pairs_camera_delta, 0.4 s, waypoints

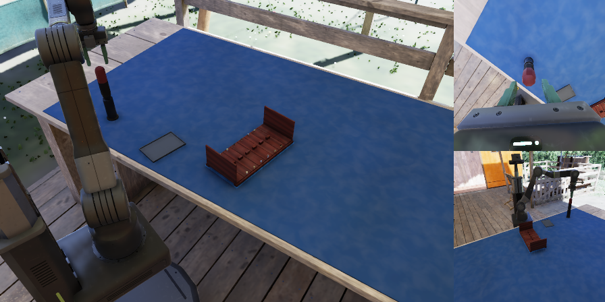R -473 -329 1387, 2 73 68, 98 -16 14, 52. Base. Camera 958, -2 -73 -68

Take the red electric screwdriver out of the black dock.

position x=-1 y=+66 z=+60 rotation rx=-0.3 ry=+5.3 rz=+5.3 grip=-2 | base forward=+0 left=+0 turn_left=+0.0
